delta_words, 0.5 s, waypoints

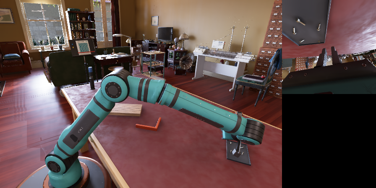R 441 527 697, 10 66 74, -99 0 13, 16. Base. Camera 578, 0 38 92, 100 0 0

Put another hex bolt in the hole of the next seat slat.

R right 28 down 19 near 13 tipaway 4 ccw 1 B500500500
